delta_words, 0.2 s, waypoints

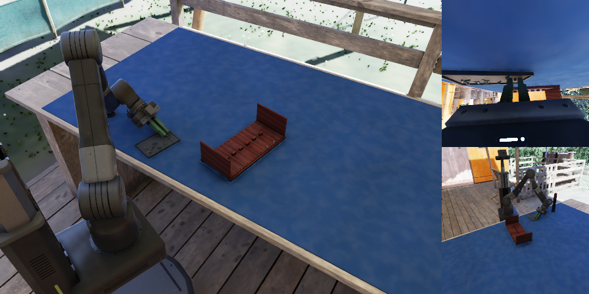R -238 940 1096, 69 61 -38, 48 0 88, 10. Base. Camera 958, -1 68 73, 100 2 0

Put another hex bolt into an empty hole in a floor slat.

R down 1 tipaway 0 close 10 B500500500
